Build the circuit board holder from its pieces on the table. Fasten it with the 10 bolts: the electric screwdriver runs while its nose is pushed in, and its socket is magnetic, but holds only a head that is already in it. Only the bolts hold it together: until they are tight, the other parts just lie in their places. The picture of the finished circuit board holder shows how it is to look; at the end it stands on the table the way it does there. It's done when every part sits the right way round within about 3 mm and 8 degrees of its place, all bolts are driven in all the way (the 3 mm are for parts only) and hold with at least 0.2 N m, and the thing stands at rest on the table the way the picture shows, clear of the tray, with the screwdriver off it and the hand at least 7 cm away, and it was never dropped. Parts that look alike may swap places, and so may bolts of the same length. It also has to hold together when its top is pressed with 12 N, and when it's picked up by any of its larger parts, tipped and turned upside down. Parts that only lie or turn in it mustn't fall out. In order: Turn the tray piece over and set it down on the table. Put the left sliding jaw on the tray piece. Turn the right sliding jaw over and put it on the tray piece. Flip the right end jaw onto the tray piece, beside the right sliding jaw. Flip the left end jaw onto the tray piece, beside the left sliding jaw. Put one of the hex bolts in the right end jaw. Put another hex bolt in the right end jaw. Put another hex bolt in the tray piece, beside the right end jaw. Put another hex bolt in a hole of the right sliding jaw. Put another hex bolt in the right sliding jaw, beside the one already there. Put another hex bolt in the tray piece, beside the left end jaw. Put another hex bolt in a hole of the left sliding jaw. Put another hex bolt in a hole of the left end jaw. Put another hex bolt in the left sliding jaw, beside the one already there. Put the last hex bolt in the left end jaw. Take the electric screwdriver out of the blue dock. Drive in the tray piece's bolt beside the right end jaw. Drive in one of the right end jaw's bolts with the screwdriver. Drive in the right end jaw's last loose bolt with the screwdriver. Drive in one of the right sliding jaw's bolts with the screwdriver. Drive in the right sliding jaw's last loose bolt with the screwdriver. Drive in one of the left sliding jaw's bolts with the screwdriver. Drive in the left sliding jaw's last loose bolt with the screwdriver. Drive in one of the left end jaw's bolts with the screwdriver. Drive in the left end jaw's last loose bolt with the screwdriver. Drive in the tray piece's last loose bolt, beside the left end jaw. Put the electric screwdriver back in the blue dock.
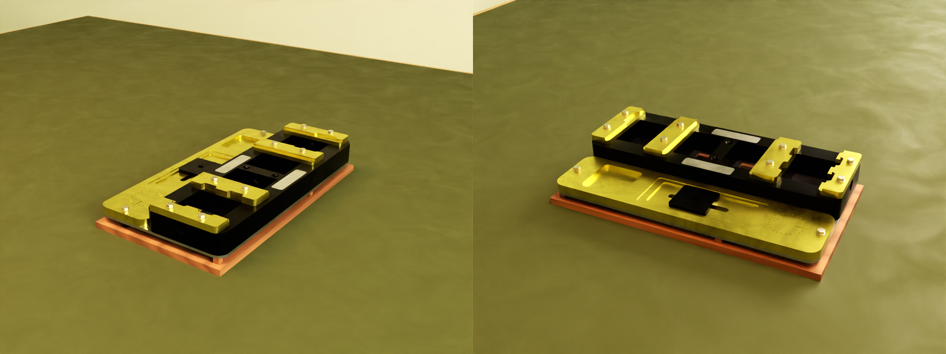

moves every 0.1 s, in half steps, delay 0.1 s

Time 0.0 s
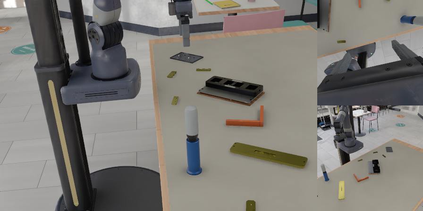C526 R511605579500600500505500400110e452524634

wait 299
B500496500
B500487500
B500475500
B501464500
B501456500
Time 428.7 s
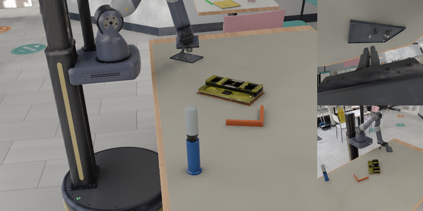C526 R524677759510568573401505509006e502554712

R537484407477486493500
R537486407474484489500
R536486408472484488500
R537488407470484489500
R535488406466484487500
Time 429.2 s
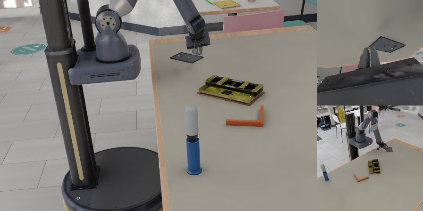C526 R535673733508583556401515493006e497547699

R533490409464484486500
R535492410463484488500
R539492407462484487500
R537492407461484489500
R537490407461484489500
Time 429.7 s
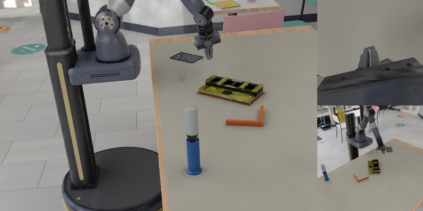C526 R545671708512596527406520472006e493543694

R536492408461484489500
R535492406461484489500
R534494407463484490500
R537496407463484490500
R537498407463486490500
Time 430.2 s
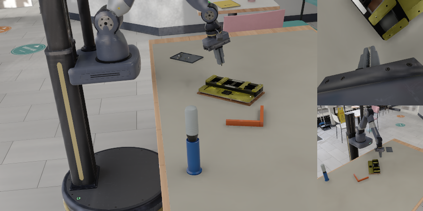C526 R556669682521598495414516451006e493543690

R535498406464486491500
R534500407466484492500
R533504409468484492500
R532508415470486493500
R530510423473488495500
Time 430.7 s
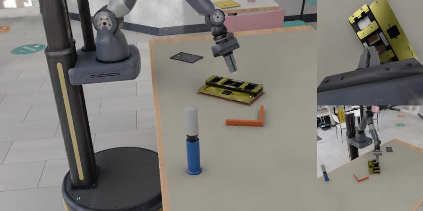C526 R566669657531590469423505436006e498549684

R523514442481490497500
R515516463489492499500
R507518481
R504518493497498501500
R501514498
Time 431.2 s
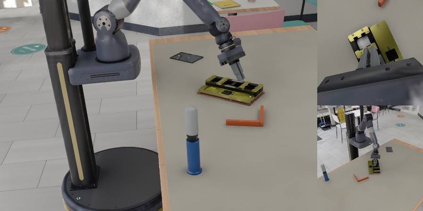C526 R570674647533586463427499432006e502554680

R497510501
R497504501
hold
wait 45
R497502501
R497504501
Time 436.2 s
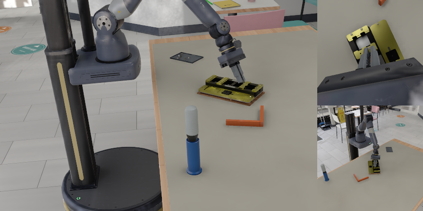C526 R570675647533586462427499432006e503555680

R499504502
R499504502
hold
R498502499
hold
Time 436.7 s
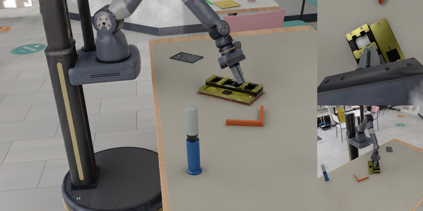C526 R570677648533586462427499432006e504556680

R498502499
hold
hold
R497500501
hold
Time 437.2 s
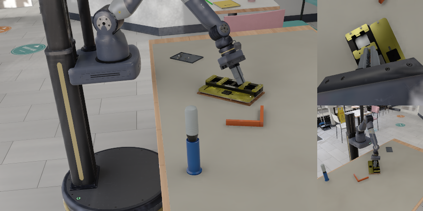C526 R570677648533586462427499432006e504556680

R498502499
hold
R498500499
R497500501
hold
hold
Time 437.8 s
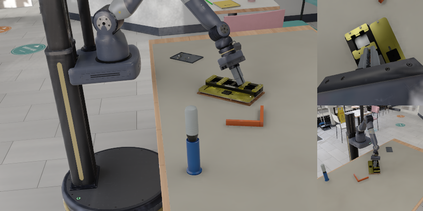C526 R570678648533586462427499432006e504557680

hold
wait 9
R498498499500500500515
R498498499500500500507
hold
hold
